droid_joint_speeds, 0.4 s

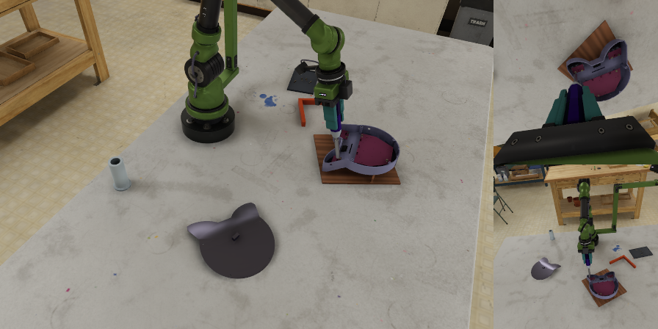R joints 4 6 -1 113 -10 55 -15, 396 -20 182, 24 3 -97, 12 99 6, 28. Camera 542 -841 811, -31 64 -70, 90 44 1

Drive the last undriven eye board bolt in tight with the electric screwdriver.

[0.03, -0.10, -0.01, 0.31, 0.25, -0.47, 0.00, 1.00]
